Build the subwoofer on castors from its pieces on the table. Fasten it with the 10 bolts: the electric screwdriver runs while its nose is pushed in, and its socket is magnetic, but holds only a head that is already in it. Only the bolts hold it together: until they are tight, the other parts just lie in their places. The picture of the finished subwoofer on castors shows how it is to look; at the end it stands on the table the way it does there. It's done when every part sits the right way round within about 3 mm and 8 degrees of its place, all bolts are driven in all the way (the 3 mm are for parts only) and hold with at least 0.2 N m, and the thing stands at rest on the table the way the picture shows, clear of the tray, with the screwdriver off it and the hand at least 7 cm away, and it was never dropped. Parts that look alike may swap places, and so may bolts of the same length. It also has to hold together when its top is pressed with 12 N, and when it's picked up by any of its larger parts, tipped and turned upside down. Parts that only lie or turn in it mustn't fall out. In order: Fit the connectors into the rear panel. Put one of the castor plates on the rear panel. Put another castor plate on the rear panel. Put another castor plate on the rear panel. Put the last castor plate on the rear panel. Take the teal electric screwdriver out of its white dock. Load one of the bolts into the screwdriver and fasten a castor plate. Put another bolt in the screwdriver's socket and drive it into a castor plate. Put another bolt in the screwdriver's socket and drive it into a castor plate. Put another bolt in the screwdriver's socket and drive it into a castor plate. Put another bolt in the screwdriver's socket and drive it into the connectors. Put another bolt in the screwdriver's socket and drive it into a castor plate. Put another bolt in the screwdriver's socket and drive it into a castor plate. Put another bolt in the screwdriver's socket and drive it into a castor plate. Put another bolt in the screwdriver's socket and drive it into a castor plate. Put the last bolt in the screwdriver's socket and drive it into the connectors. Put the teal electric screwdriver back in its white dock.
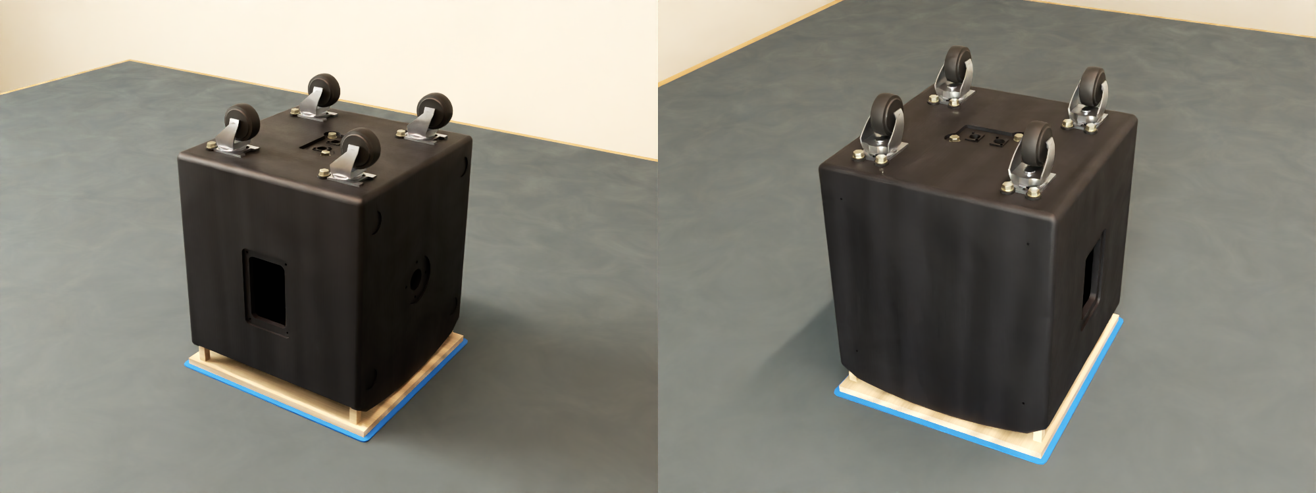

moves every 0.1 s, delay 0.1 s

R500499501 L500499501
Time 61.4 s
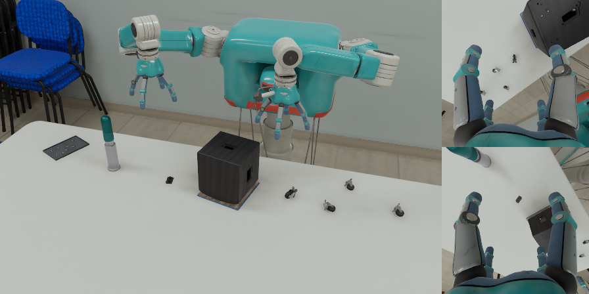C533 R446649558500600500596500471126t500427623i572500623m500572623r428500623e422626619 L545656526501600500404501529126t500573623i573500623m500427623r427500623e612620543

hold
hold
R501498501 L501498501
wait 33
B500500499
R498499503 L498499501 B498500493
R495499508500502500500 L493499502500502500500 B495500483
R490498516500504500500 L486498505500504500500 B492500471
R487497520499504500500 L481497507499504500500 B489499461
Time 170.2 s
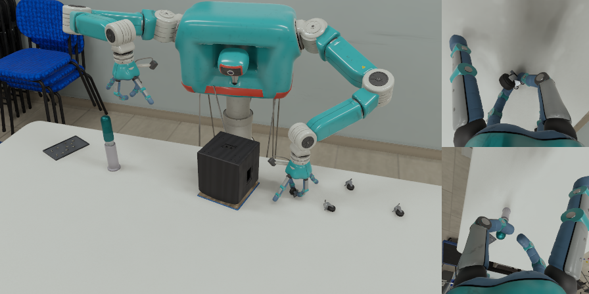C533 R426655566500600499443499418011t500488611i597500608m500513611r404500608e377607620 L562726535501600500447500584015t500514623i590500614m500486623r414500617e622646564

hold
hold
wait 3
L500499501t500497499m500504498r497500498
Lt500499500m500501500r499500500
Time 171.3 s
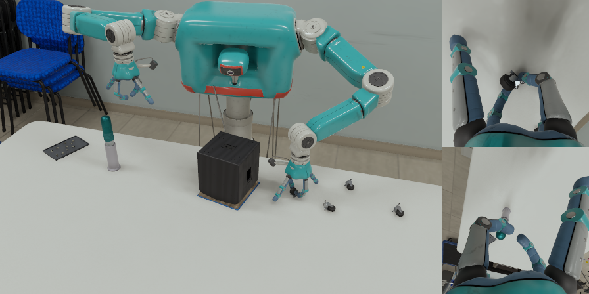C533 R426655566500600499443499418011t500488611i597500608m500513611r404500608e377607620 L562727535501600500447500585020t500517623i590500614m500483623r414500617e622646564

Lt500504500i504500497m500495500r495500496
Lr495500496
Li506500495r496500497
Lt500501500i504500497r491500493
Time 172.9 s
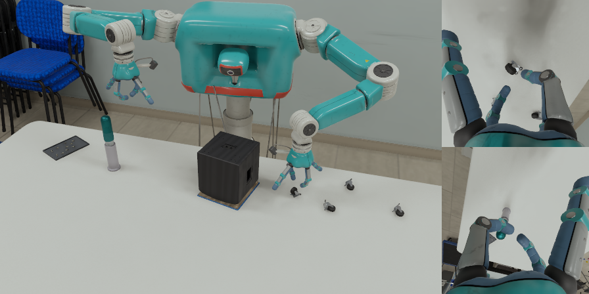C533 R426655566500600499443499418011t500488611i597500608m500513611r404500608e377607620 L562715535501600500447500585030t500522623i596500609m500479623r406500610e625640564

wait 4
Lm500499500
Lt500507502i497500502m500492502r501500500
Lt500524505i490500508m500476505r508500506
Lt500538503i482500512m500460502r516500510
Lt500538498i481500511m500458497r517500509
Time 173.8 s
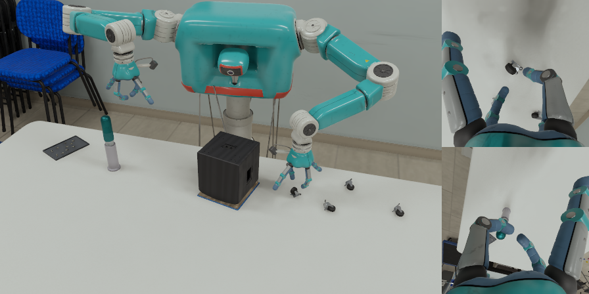C533 R426655566500600499443499418011t500488611i597500608m500513611r404500608e377607620 L562715535501600500447500584060t500537627i590500613m500464627r412500616e625640564

Lt500528495i485500508m500470495r512500505
Lt500515496
Lr501500499
hold
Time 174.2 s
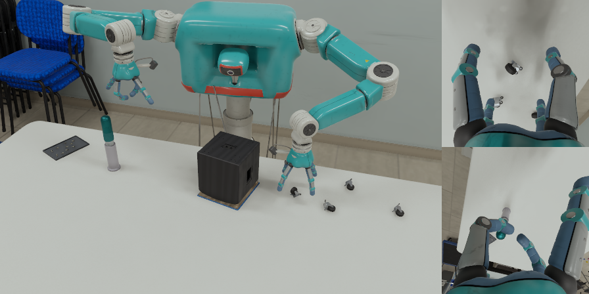C533 R426655566500600499443499418011t500488611i597500608m500513611r404500608e377607620 L562715535501600500447500584126t500572624i573500623m500428624r429500624e625640564

hold
hold
hold
hold
L500498500500497500500t500492500i493500500m500507500r508500500
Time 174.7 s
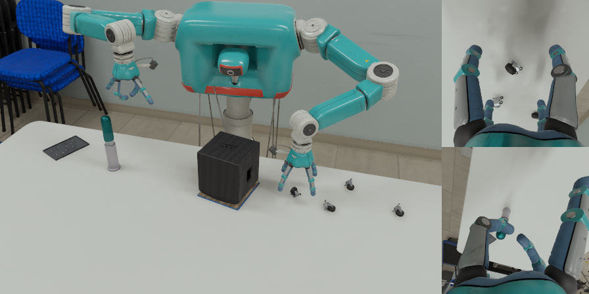C533 R426655566500600499443499418011t500488611i597500608m500513611r404500608e377607620 L562715535501600500447500584126t500573623i572500623m500427623r427500623e625640564

L500498500500492500500t500488500i488500500m500512500r512500500
L500498500500484500500t500489500i489500500m500511500r511500500
L499498500500473500500t500491499i490500499m500510499r511500499
L499498501500465500500t500494500i490500500m500510500r511500500
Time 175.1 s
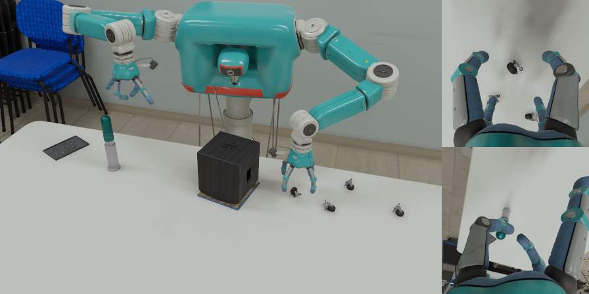C533 R426655566500600499443499418011t500488611i597500608m500513611r404500608e377607620 L562715534500600500427500569105t500559623i559500624m500441624r441500623e625641564

L499498501500462500500t500495500i489500500m500511500r511500500
L499498500500461500500t500495500i488500500m500511500r512500500
L499498500500461500500t500494500i489500500m500511500r512500500
L499498500499461500500t500492500i489500500m500511500r512500500
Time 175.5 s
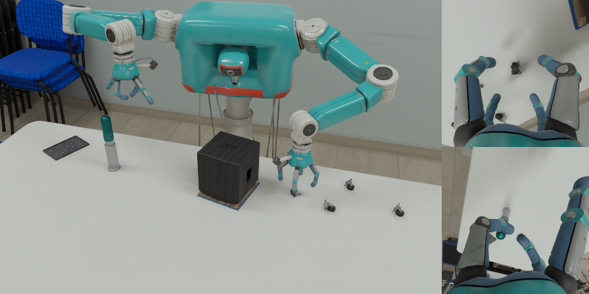C533 R426655566500600499443499418011t500488611i597500608m500513611r404500608e377607620 L562715534500600501402500518085t500552623i546500623m500454623r455500623e625643565

L499497500499460499500t500491500i488500500m500512500r512500500
L499497500500460500500t500491500i488500500m500512500r512500500
L499498500500460500500t500491500i489500500m500511500r505500500
L499499500500460500500t500488500i494500500m500506500r505500500
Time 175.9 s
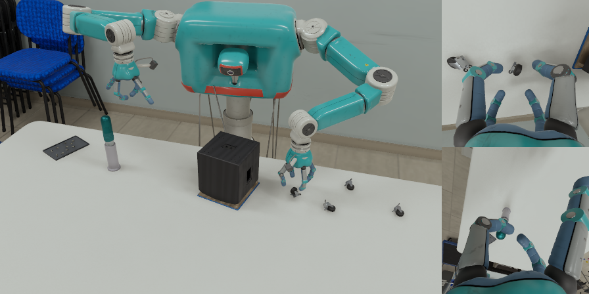C533 R426655566500600499443499418011t500488611i597500608m500513611r404500608e377607620 L561715534500600500409500459061t500541623i532500624m500467624r468500623e625646566

L499498500500460500500t500488500i496500500m500504500r504500500
L499497500500461500500t500496499i493500498m500507498r508500498
L498497500500461500500t500487496i479500492m500522492r522500492
L498498500500460500500t500479490i468500483m500532483r532500483e498503500
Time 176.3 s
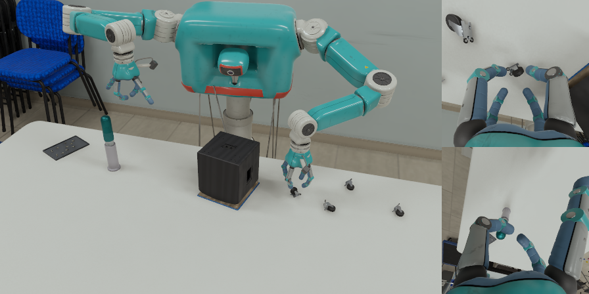C533 R426655566500600499443499418011t500488611i597500608m500513611r404500608e377607620 L560715534500600500447500415039t500530622i522500621m500477621r477500621e624648566

L499498500500460500500t500482492i477500487m500524487r524500487
L500498500500460500500t500508504i517500507m500483507r483500507
L500499501500460500500i523500510
L499498500500461499500
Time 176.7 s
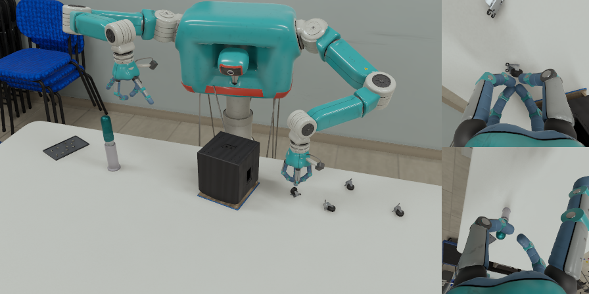C533 R426655566500600499442499418011t500488611i597500608m500513611r404500608e377607620 L560715534500600500505500400031t500524622i519500621m500480621r481500621e624650567

L499498500500463499500m500491502
L499498500500468500500
L500498500500477500500
L500498500500486500500
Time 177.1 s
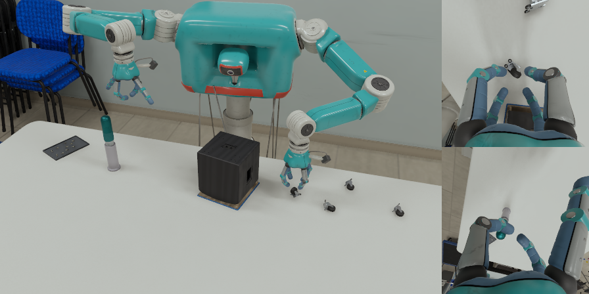C533 R426655566500600499443499418011t500488611i597500608m500513611r404500608e377607620 L560715533500600501549500413044t500529623i528500623m500472623r472500623e623653567

hold
hold
L500498501
hold
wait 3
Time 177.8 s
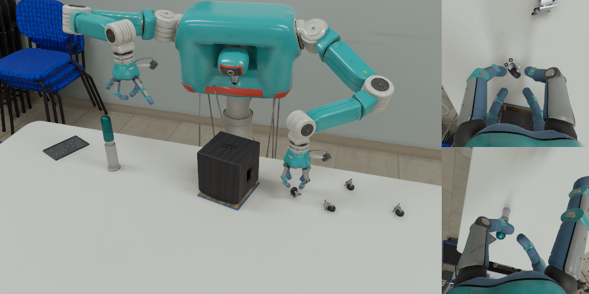C533 R426655566500600499443499418011t500488611i597500608m500513611r404500608e377607620 L560715533500600501554500416044t500529623i528500623m500472623r472500623e623653567

hold
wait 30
L500501501499499500500
L499505501
L499510501500498500500
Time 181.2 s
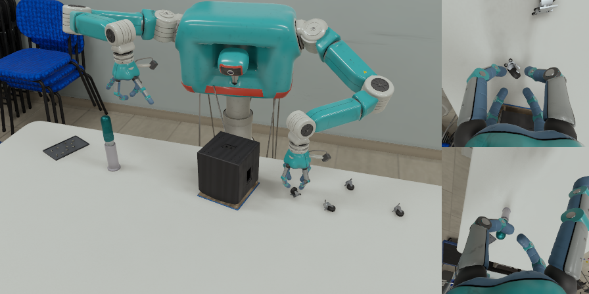C533 R426655566500600499443499418011t500488611i597500608m500513611r404500608e377607620 L559716533500600500554500416044t500529623i528500623m500472623r472500623e623654567

L500513501
L501514502500498500500
L501512501
L500508501
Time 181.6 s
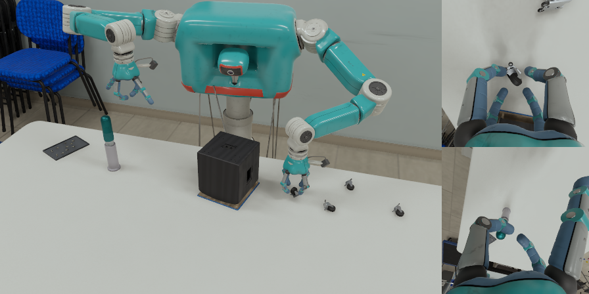C533 R426655566500600499443499418011t500488611i597500608m500513611r404500608e377607620 L559723533500600500556500417044t500529623i528500623m500472623r472500623e622657568

L500505501
hold
hold
L500498501t500496500i496500500m500504500r504500500
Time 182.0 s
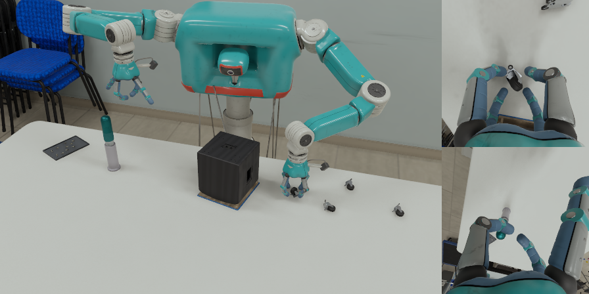C533 R426655566500600499443499418011t500488611i597500608m500513611r404500608e377607620 L559724534500600500556500417044t500529623i528500623m500472623r472500623e622658569

Lt500495500i495500500m500505500r505500500
Lt500495500i495500500m500505500r505500500
Lt500495500i495500500m500505500r505500500
Lt500495500i495500500m500505500r505500500
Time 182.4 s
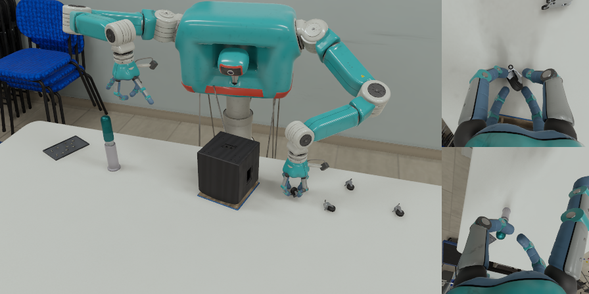C533 R426655566500600499443499418011t500488611i597500608m500513611r404500608e377607620 L559724534500600500556500417033t500523623i523500623m500477623r477500623e622658569

Lt500495500i495500500m500505500r506500500
Lt500495500i495500500m500505500r506500500
Lt500495500i495500500m500505500r506500500
Lt500495500i495500500m500505500r506500500
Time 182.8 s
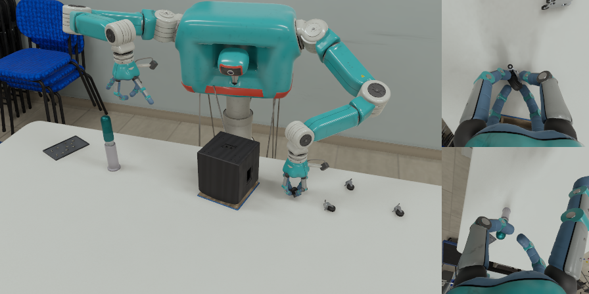C533 R426655566500600499443499418011t500488611i597500608m500513611r404500608e377607620 L559724534500600500556500417021t500517623i518500624m500482623r482500624e622658569

Lt500495500i499500500m500505500r501500499
Lt500500499m500505500
hold
Lt500494498i491500497m500506497r510500497
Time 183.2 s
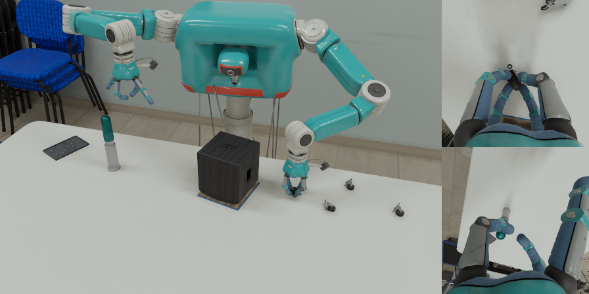C533 R426655566500600499443499418011t500488611i597500608m500513611r404500608e377607620 L559724534500600500556500417017t500516623i518500624m500486624r482500624e622658569

L500497501t500489496i486500494m500510494r515500494
L500495500t500487494i482500491m500514491r519500491
L500492500
L500490500
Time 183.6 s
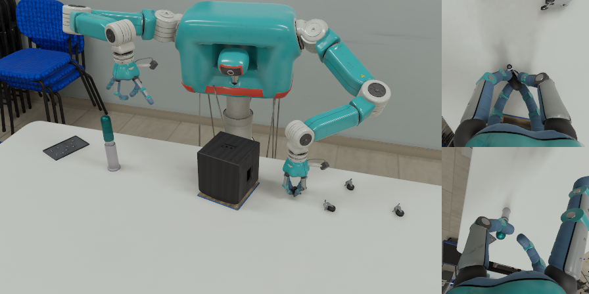C533 R426655566500600499443499418011t500488611i597500608m500513611r404500608e377607620 L559723534500600500556500417014t500514623i516500624m500487623r484500624e622657568

L500489500
L500489500
L500492501
hold
